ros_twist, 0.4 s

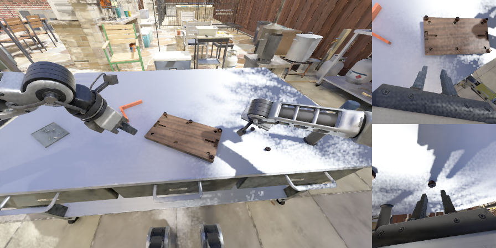R 517 -345 42, 46 -45 -77, 70 71 0, 33. L 406 171 152, 32 -27 -91, -64 -77 0, 33. Base. Head -2 45. Camera 121 -3 448, 71 -3 -71, -4 -100 0

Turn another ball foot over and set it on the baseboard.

right_twist: {linear: {x: -0.003, y: 0.003, z: -0.021}, angular: {x: 0.00, y: 0.00, z: 0.00}}
right_gripper: {position: 0.033}
left_twist: {linear: {x: 0.000, y: 0.000, z: 0.000}, angular: {x: 0.00, y: 0.00, z: 0.00}}
left_gripper: {position: 0.033}
cmd_vel: {linear: {x: 0.000, y: 0.000}, angular: {z: 0.000}}
head: {pan: 0.00, tilt: 0.00}
